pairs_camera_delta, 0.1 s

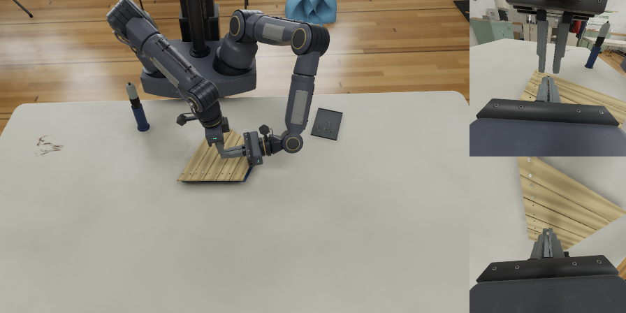R -45 -30 1172, 19 61 77, -10 -77 63, 14. L -35 -8 1201, -98 19 9, -9 -77 63, 2. Base. Camera 1011, -4 -63 -77

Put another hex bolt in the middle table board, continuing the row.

R: position x=+1 y=+5 z=+8 | L: position x=+0 y=+0 z=+0 rotation rx=+0.0 ry=+0.1 rz=-0.1 grip=-1 | base forward=+0 left=+0 turn_left=+0.0
